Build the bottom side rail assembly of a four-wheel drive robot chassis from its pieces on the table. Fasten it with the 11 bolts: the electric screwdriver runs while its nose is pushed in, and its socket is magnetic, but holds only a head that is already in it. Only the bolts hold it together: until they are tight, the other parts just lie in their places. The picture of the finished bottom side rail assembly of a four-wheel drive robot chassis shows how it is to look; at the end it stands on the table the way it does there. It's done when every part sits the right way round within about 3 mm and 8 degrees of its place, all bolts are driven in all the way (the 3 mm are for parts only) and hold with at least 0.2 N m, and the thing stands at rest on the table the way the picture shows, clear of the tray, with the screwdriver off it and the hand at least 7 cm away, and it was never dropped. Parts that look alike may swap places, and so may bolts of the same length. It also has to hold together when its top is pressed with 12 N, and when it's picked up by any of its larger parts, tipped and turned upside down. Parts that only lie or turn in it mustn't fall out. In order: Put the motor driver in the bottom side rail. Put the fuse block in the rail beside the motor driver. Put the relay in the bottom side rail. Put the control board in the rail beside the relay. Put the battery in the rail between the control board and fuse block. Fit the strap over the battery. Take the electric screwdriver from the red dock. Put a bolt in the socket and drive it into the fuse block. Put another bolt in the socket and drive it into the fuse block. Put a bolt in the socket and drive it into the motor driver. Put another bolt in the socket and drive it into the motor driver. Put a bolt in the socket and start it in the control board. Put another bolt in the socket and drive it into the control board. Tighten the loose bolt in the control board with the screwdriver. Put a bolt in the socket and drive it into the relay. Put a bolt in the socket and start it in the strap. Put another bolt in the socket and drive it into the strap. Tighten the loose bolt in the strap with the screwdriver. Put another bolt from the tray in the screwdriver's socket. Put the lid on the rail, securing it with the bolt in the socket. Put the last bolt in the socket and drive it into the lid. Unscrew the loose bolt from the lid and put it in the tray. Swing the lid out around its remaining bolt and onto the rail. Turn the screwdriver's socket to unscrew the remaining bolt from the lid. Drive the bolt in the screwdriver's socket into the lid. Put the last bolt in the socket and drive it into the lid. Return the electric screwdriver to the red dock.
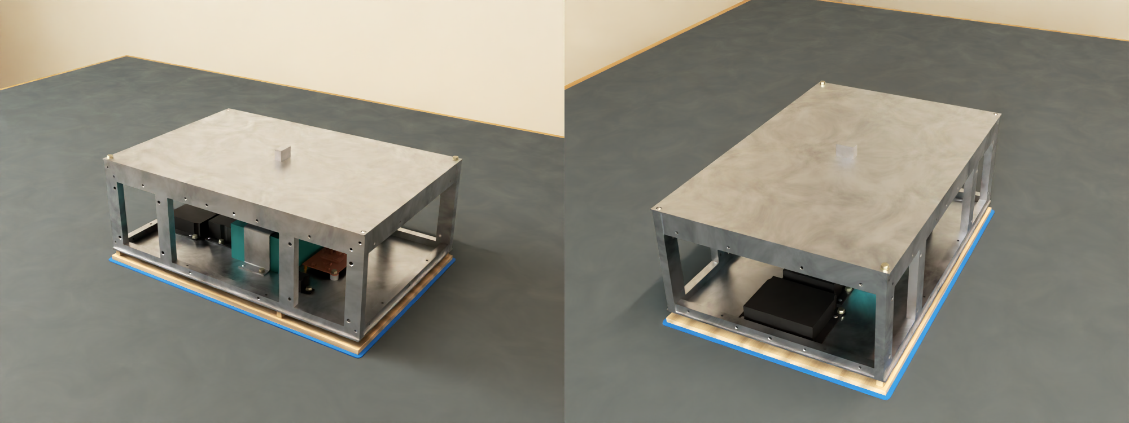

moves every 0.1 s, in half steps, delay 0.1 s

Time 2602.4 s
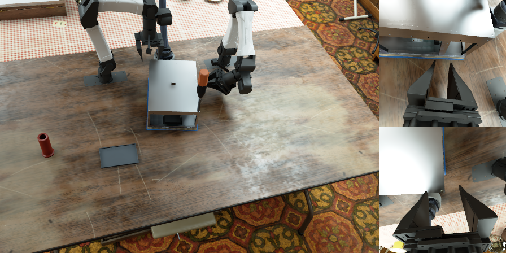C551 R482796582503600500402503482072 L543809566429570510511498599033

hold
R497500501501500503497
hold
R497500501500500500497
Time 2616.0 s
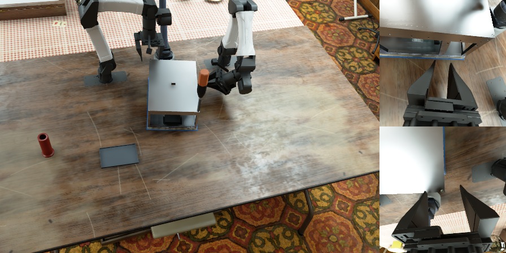C551 R482796582503600500402503481075 L543809566429570510511498599033

hold
hold
hold
hold
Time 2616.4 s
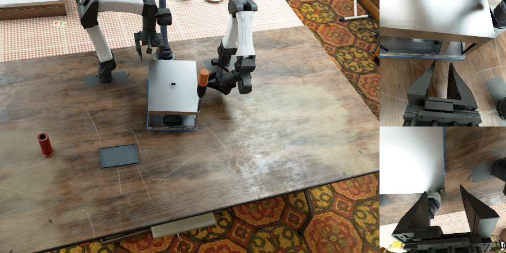C551 R482796582503600500402503481075 L543809566429570510511498599033

hold
hold
hold
hold
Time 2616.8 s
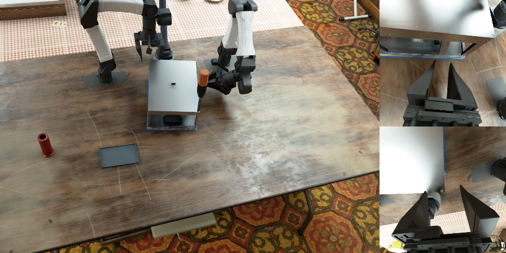C551 R482796582503600500402503481075 L543809566429570510511498599033

hold
hold
hold
hold
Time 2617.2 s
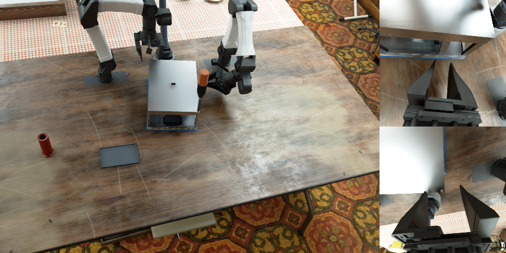C551 R482796582503600500402503481075 L543809566429570510511498599033

hold
R498494499
R498490499
R498490499
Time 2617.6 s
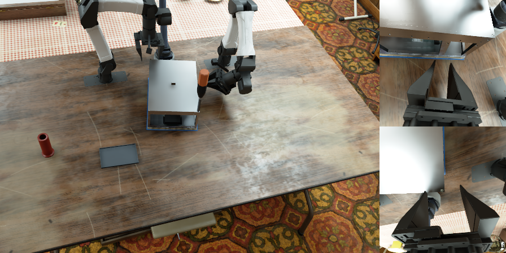C551 R482795582502600500402502481075 L543809566429570510511498599033

hold
R500498500
R500498500500500500497
hold
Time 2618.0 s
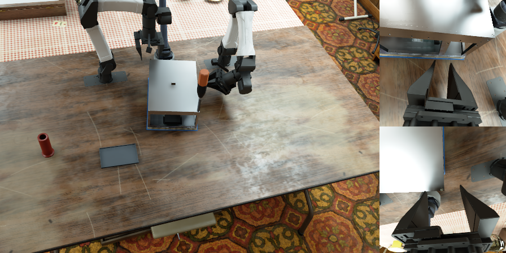C551 R482795582502600500402502481074 L543809566429570510511498599033

R500500500500500500497
hold
R500500500500500500497
hold
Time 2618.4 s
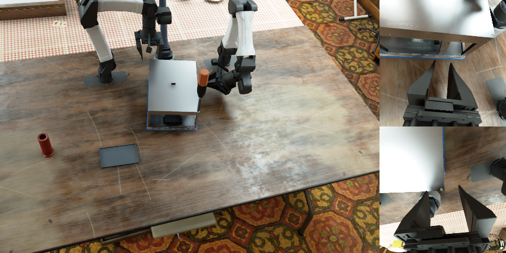C551 R482794582502600500402502481066 L543809566429570510511498599033

R500500500500500500497
hold
R500500500500500500497
hold
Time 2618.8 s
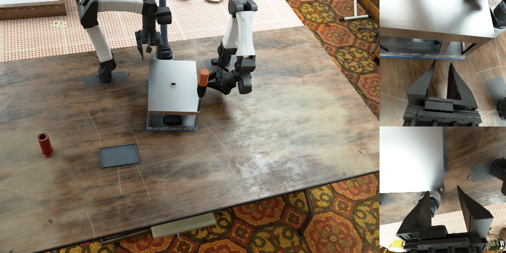C551 R482794582502600500402502481060 L543809566429570510511498599033

R500500500500500500497
hold
R500500500500500500497
hold
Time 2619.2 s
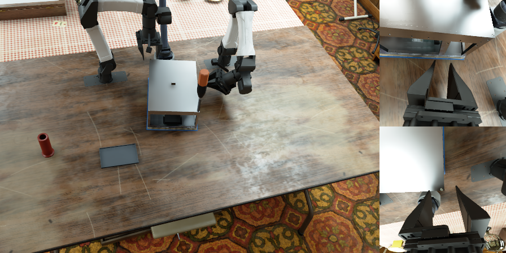C551 R482794582502600500402502481057 L543809566429570510511498599033

R500500500500500500497
hold
R500500500500500500497
hold
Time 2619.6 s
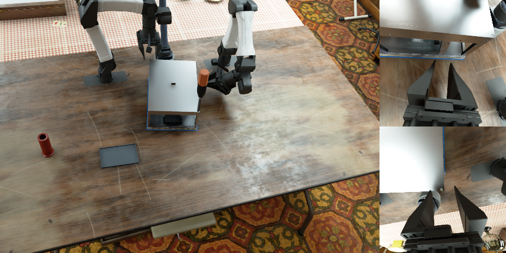C551 R482794582502600500402502481048 L543809566429570510511498599033

R500500500500500500497
hold
R500500500500500500497
hold
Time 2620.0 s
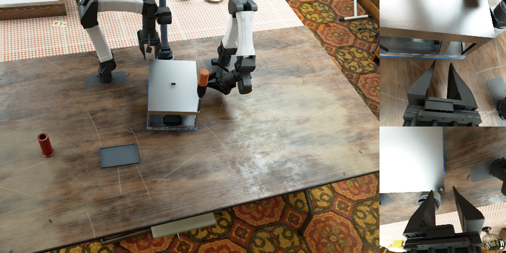C551 R482794582502600500402502481042 L543809566429570510511498599033

R500500500500500500497
hold
R500500500500500500497
hold
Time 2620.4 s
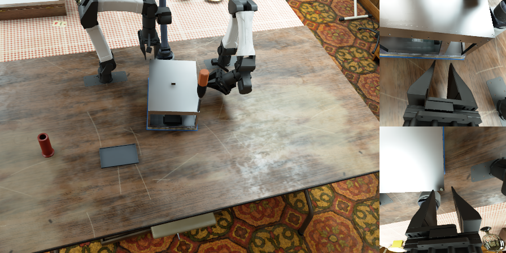C551 R482794582502600500402502481036 L543809566429570510511498599033

R500500500500500500497
hold
R500500500500500500497
hold
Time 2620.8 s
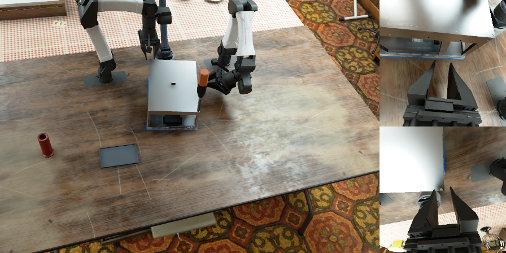C551 R482794582502600500402502481030 L543809566429570510511498599033

R500500500500500500497
hold
R500500500500500500497
hold
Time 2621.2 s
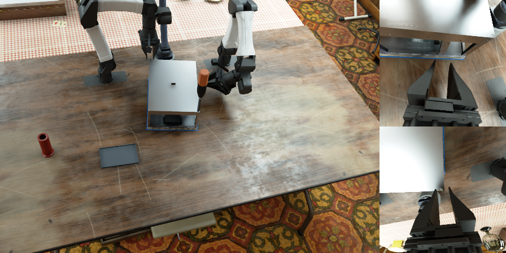C551 R482794582502600500402502481027 L543809566429570510511498599033

R500500500500500500497
hold
R500500500500500500497
hold
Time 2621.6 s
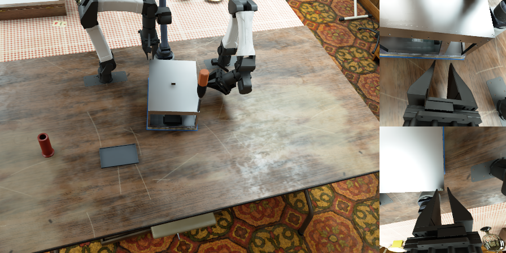C551 R482794582502600500402502481021 L543809566429570510511498599033

R500500500500500500497
hold
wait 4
R500500500500500500503
hold
